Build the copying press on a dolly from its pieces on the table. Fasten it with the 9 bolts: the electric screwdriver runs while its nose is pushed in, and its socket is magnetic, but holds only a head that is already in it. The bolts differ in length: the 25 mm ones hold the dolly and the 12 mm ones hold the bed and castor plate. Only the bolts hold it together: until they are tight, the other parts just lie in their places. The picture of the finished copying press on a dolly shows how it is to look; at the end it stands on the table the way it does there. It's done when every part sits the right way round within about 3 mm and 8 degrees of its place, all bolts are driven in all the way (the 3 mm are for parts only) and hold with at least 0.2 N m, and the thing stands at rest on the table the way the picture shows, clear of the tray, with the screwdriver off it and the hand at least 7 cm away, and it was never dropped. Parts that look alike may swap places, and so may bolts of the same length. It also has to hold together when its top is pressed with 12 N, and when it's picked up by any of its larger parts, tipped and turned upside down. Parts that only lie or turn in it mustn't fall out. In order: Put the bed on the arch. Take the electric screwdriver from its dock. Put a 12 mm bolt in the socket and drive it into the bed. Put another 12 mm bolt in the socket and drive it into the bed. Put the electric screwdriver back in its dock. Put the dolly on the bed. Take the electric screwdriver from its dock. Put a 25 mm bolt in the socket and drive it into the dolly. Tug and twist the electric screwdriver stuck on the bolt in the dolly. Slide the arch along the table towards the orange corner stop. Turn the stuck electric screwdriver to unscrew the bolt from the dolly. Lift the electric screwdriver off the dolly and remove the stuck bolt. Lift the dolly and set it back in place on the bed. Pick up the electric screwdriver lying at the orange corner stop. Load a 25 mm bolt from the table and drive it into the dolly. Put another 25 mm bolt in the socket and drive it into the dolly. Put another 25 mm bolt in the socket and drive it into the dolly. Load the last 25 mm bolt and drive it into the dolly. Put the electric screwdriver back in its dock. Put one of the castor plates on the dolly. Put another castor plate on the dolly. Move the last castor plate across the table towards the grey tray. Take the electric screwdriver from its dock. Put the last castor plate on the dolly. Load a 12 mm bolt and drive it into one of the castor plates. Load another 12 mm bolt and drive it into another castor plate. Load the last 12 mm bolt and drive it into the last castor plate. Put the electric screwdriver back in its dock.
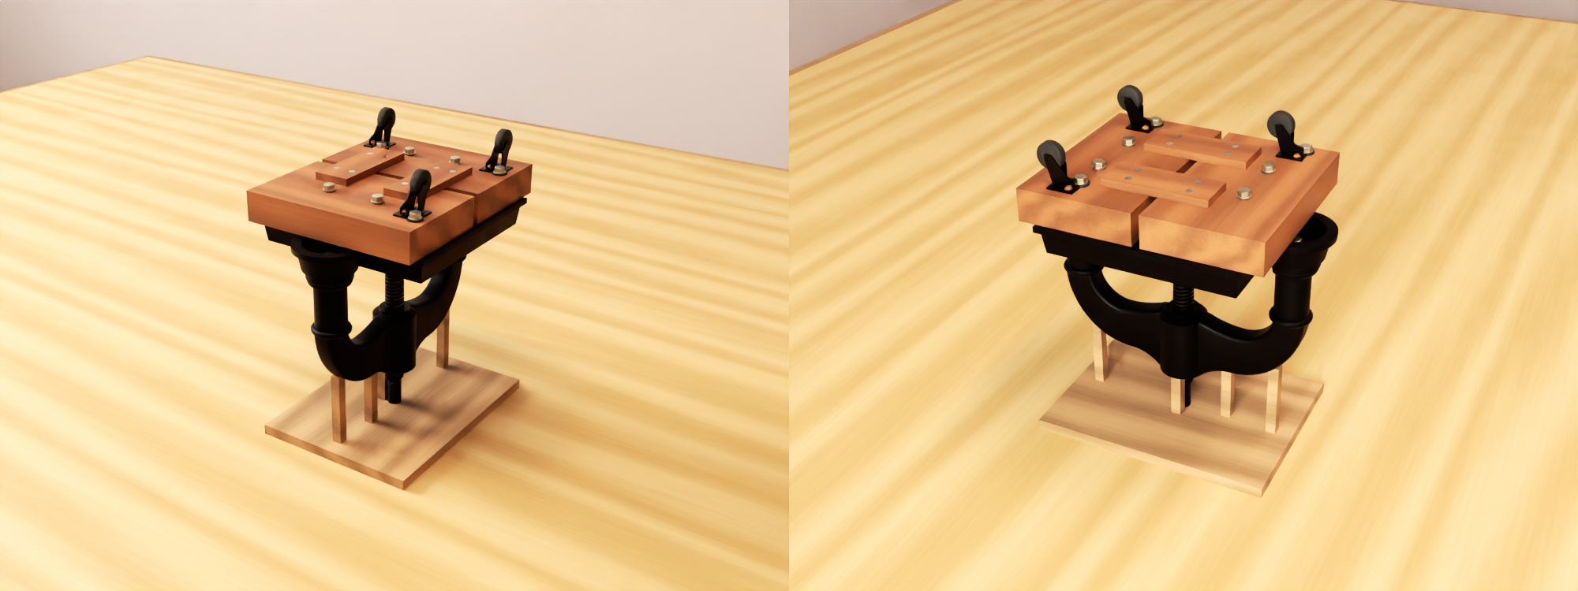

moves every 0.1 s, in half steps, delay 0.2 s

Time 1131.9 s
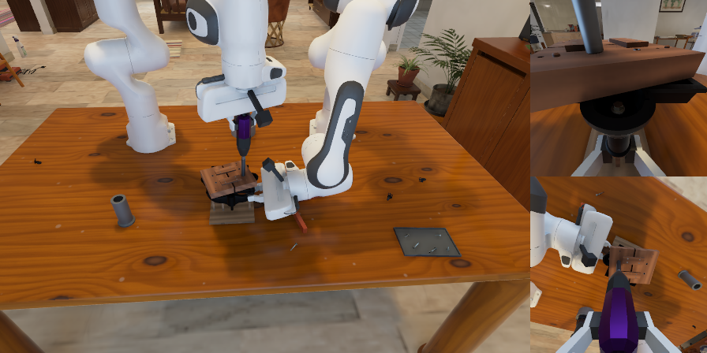C539 R489587410495600509413500451032e409502486 L490647415402519493493500600012e563526458

R501500496
R503498497
hold
hold
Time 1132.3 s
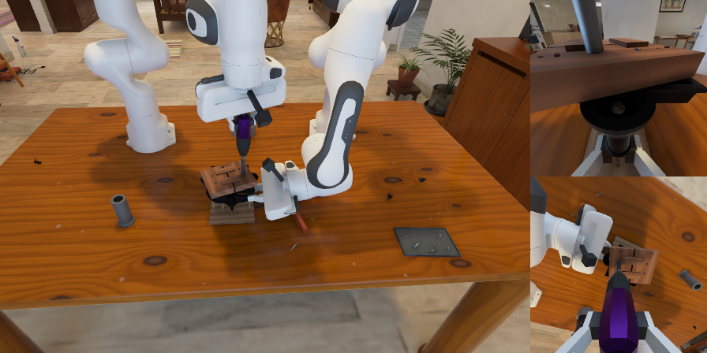C539 R489587409496600509413500452032e409502487 L490647415402519493493500600012e563526458

hold
hold
hold
hold
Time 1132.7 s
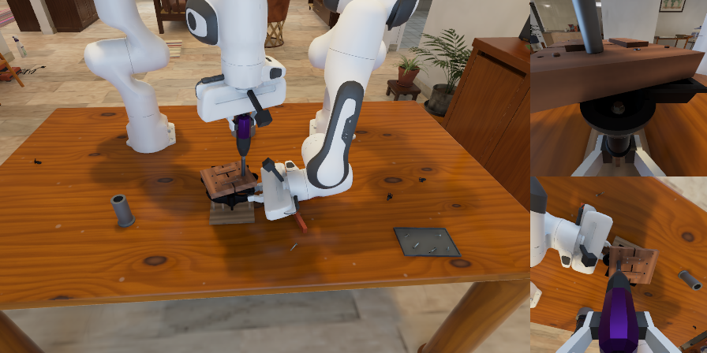C539 R489587410496600508413500452032e409502487 L490647415402519493493500600012e563526458

hold
R501498496
hold
hold
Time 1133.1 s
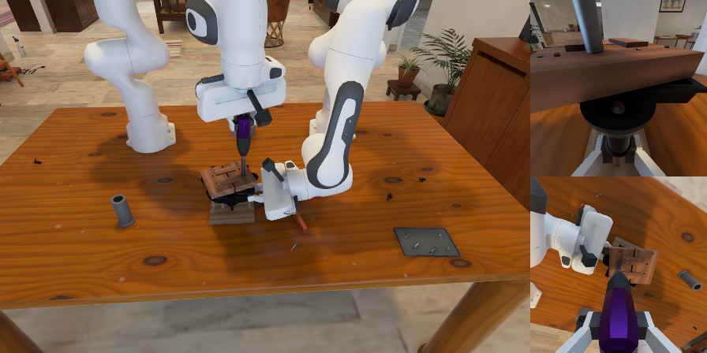C539 R489587410496600507413500452032e409502487 L490647415402519493493500600012e563526458

hold
R503496497
hold
R503498497
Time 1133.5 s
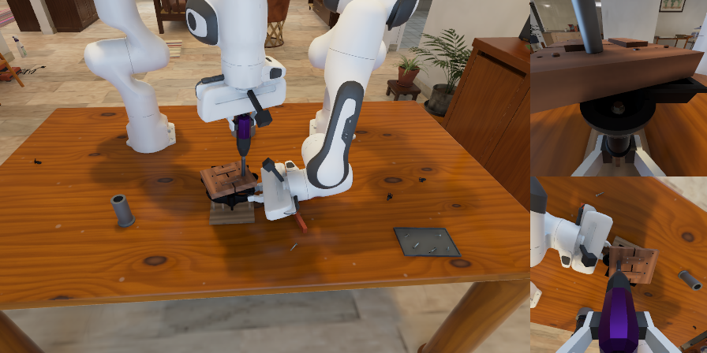C539 R489588410496600508413500451032e409502487 L490647415402519493493500600012e563526458

R501496496
hold
hold
hold
